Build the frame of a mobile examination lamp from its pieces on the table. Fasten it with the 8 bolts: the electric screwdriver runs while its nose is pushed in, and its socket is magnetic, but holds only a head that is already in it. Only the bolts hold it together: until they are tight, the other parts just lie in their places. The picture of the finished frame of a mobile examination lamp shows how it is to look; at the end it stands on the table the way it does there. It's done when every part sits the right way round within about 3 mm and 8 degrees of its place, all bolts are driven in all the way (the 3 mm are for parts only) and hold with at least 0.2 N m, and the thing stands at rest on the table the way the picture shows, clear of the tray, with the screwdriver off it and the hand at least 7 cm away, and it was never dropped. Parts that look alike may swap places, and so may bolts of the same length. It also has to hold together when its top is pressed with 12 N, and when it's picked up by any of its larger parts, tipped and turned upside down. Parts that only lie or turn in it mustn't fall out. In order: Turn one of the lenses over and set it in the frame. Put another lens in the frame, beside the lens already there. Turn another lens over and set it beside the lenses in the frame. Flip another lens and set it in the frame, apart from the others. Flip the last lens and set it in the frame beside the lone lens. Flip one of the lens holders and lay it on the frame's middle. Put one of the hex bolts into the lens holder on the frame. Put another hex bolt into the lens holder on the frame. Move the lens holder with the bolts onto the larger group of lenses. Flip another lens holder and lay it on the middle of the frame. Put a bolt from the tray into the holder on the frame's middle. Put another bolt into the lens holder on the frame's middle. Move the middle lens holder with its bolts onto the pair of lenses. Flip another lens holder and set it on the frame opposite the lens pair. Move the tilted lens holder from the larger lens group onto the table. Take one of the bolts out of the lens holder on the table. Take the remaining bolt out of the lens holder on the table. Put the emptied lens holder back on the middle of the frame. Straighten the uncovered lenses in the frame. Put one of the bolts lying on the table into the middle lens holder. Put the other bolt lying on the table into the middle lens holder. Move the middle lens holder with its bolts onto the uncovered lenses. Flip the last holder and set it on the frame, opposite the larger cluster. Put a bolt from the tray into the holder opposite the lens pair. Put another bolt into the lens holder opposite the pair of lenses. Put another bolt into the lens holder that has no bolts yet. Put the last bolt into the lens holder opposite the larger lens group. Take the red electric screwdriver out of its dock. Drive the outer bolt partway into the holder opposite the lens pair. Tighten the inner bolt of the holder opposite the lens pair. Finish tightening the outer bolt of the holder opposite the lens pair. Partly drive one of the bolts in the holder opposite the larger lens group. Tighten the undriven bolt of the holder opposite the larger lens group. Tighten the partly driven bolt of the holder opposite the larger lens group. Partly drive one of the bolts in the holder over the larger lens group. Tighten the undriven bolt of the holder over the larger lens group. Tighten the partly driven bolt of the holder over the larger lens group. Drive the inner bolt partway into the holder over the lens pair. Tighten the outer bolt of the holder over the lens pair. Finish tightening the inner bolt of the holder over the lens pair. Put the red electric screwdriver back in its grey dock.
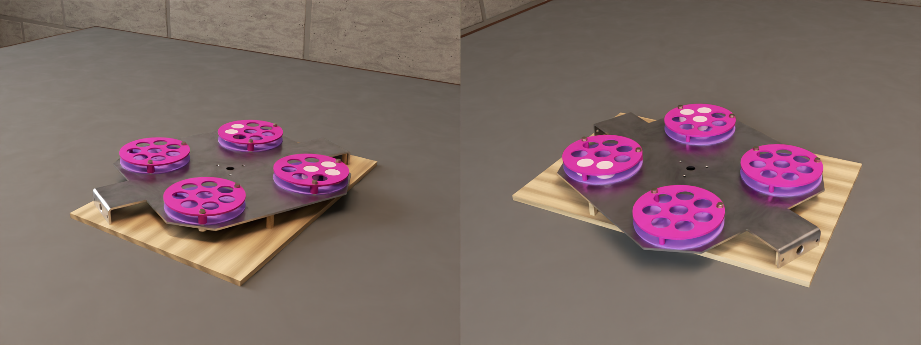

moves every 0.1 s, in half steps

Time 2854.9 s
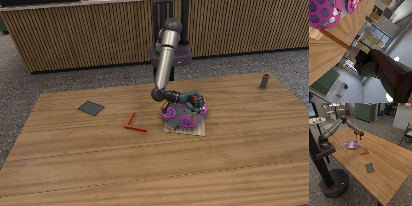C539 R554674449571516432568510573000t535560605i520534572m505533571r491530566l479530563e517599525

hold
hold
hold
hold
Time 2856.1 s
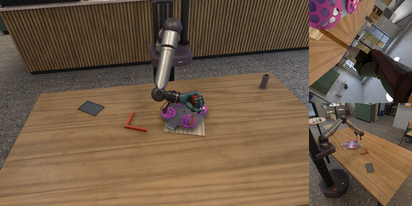C539 R554674449571516432568510573000t535560605i520534572m505533571r491530566l478530563e517599525

hold
Rm501511489
hold
hold
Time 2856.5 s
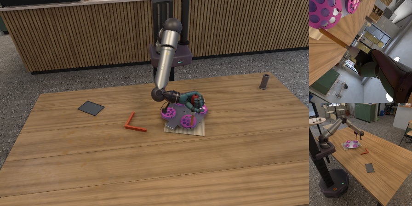C539 R554674449571516432568510573000t535560605i520534572m506533571r491530566l478530563e517599525

hold
hold
hold
hold
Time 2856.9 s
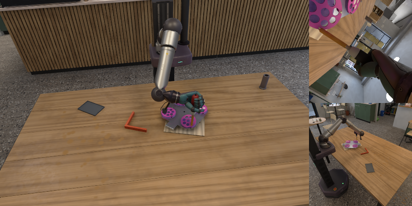C539 R554674449571516432568510573000t535560605i520534572m506533571r491530566l478530563e517599525

Rm500511488
hold
hold
hold
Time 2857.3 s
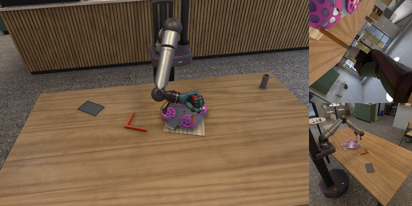C539 R554674449571516432568510573000t535560605i520534572m506533571r491530566l478530563e517599525

hold
hold
hold
Rl500510485
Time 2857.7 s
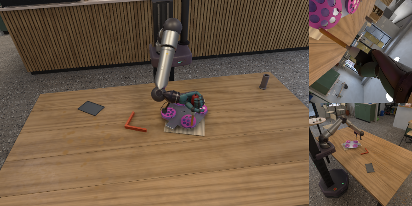C539 R554674449571516432568510573000t535560605i520534572m506533571r491530566l478530563e517599525

hold
R499496506
R499488506
R501484504e503488498
